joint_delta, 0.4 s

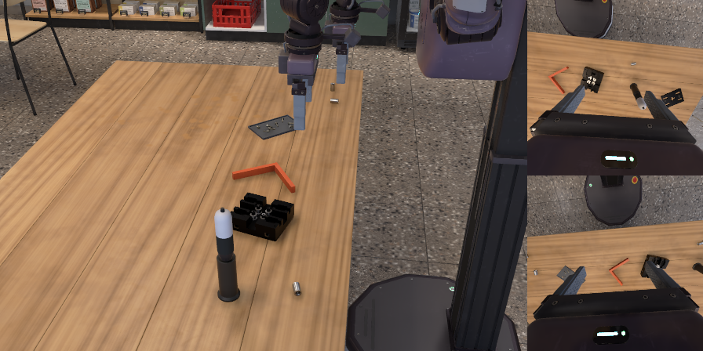R joints 108 18 -91 126 -84 17 -161, 307 -12 327, 0 0 -100, 0 100 0, 110. L joints -8 124 19 128 -74 31 140, 366 322 379, 0 -1 -100, 0 100 -1, 110. Torso joints 800. Base. Camera 256 1373 896, 15 -83 -53, -99 -16 -3

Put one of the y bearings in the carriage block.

R498514496499502498485500 L479515515493510505511500 B528474500
